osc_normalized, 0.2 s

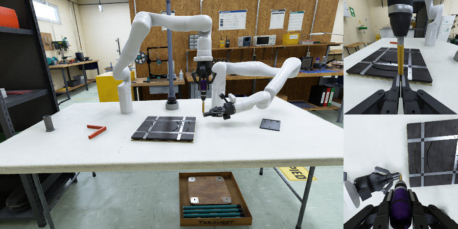R 356 185 227, 0 0 -100, -22 -97 0, 31. L 356 209 72, 0 -97 -22, -100 0 0, 2. Camera 1373 41 430, -94 -3 -33, -2 100 -4

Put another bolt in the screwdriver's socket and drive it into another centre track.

[0.000, 0.000, 0.000, 0.000, 0.000, 0.000, 0.51, 0.002, 0.001, -0.004, 0.000, 0.000, 0.000, 0.61]
